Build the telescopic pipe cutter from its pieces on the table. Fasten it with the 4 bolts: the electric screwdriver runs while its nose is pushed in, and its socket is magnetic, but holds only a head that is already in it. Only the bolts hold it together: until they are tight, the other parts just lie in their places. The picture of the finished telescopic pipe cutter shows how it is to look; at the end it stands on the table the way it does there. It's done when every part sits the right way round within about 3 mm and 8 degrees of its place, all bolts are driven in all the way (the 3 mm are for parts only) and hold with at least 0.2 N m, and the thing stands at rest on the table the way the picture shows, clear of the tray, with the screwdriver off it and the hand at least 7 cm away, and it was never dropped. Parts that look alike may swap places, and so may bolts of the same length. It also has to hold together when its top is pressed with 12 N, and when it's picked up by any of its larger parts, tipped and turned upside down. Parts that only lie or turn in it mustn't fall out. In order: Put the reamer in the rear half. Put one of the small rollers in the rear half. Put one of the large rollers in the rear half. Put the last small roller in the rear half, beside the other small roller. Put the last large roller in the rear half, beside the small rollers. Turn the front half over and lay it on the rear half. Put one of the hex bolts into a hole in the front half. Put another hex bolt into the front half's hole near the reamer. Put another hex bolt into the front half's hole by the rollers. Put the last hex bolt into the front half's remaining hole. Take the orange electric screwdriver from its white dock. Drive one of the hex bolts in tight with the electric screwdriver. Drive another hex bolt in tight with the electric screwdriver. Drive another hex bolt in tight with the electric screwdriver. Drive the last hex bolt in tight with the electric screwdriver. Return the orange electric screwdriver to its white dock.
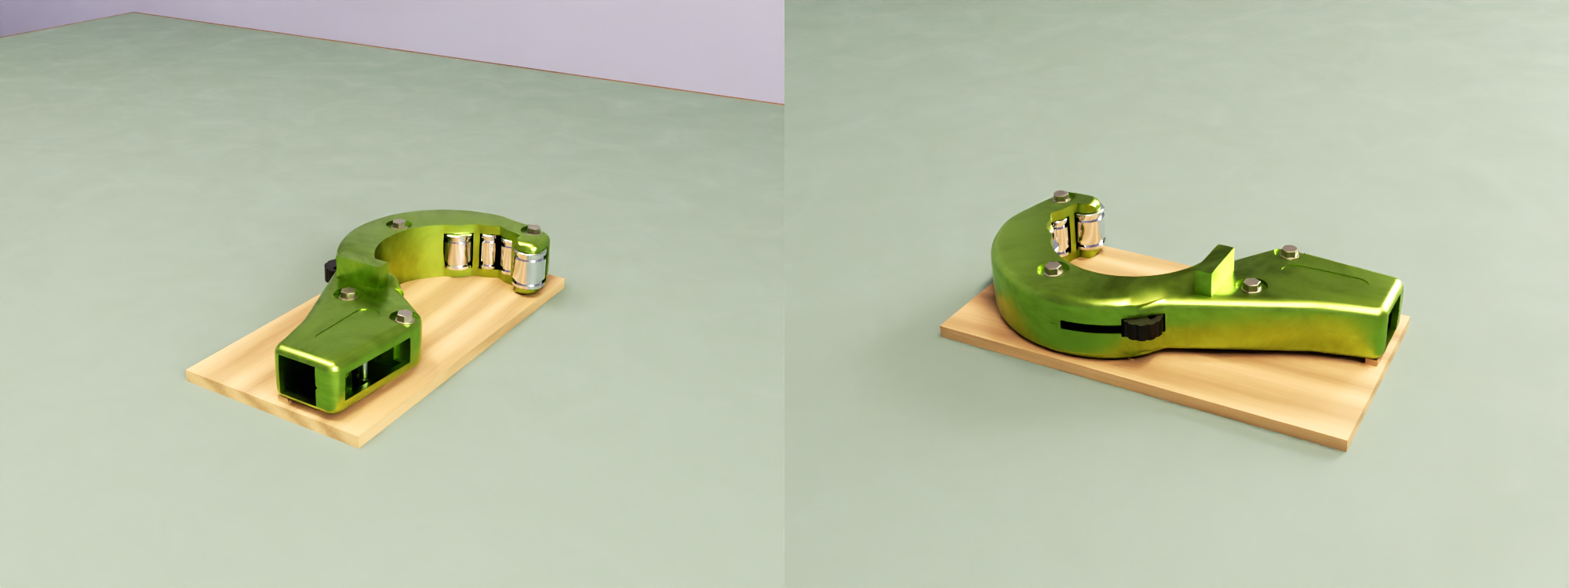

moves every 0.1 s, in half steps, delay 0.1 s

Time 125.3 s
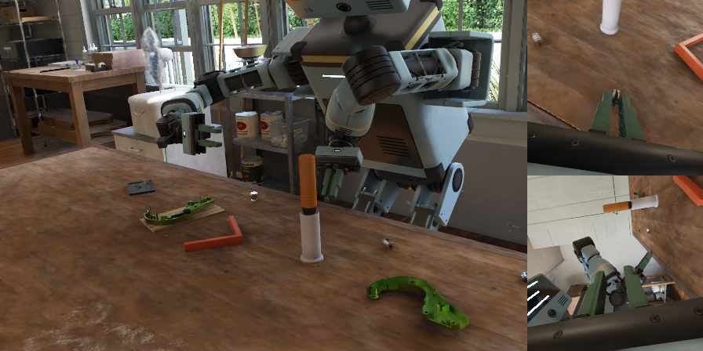C518 R465580585569500428490599491025e452562696 L530612549466569436413503549011e552535518

R515498467462500545500 L464466497520552480500
R515506467462498545500 L466468495520556482500
R513500469460498545500 L466464495517558487500
R515502469460498545500 L464468499517558491500
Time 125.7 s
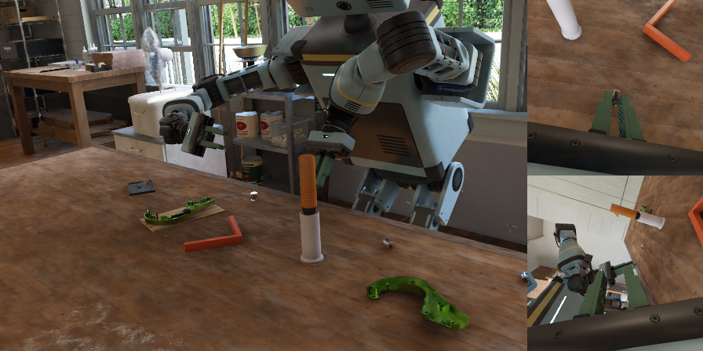C518 R469580578570503428460585465025e451565691 L522604549458582461439506579011e568521507

R517504469462498545500 L462470501516558495500e577478468
R517506469462498545500 L462470501514560501500
R517506467462496545500e496514474 L462472501514560505500
R517508467462496545500 L460472501513560509500
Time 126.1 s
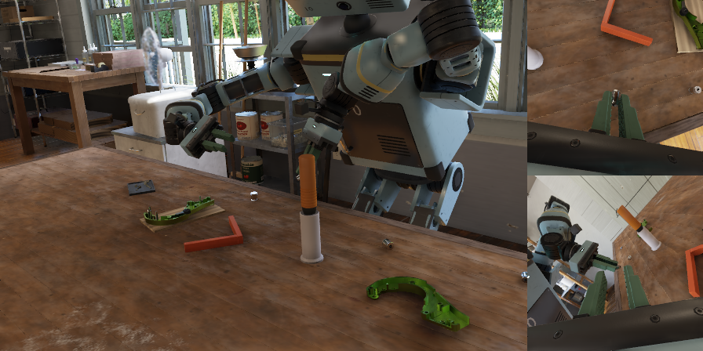C518 R472580571570505428437552443025e451570686 L514597549451587491479498598011e585516500

R514508471465496541500 L460474501511556513500e535498491
R512510475471498534500 L462476501509550517500
R510510479476498528500 L466478501508546519500
R507510483484498519500 L466480501506542521500
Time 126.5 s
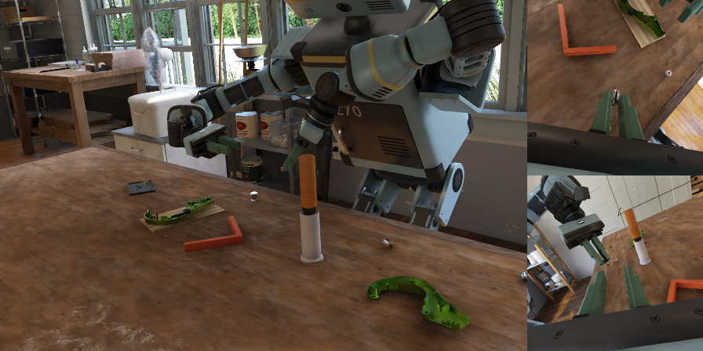C518 R476582565570508429428514432025e451574681 L505591549446582521521490597011e593516497

R505514484491498509500 L464484501506542525500e512570475
R503512490496500506500 L461486505508542529500e510608471
R502506494 L454486504507544533500e502632480
L447488510505540533500e484632495
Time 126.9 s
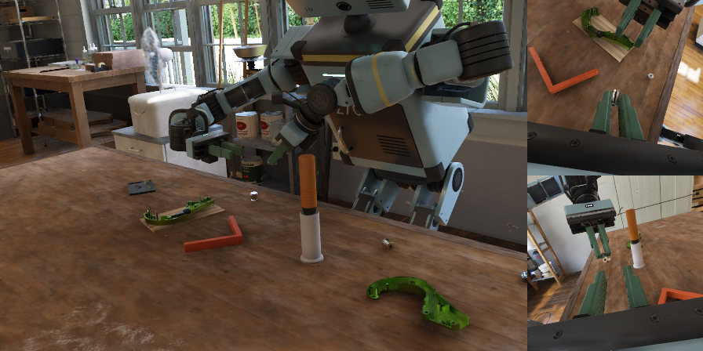C518 R477585561570509429429500430025e451576678 L497587550443570543553491584011e595531492

L444492518504528524500
L450496522503514514500
L466494519
L487500513500502502500
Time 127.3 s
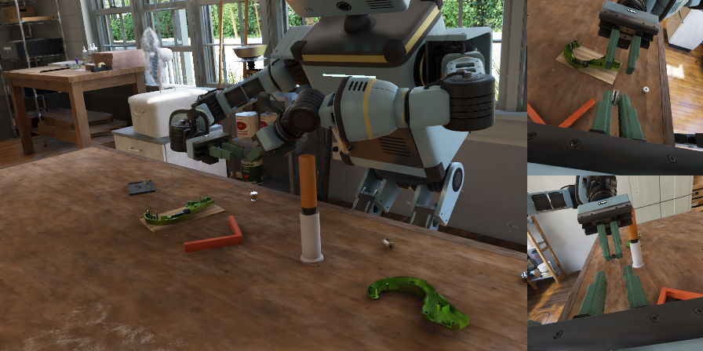C518 R477585561570509429428500430025e451576677 L485585553443558558571499571011e589550493

hold
L500500502
hold
hold
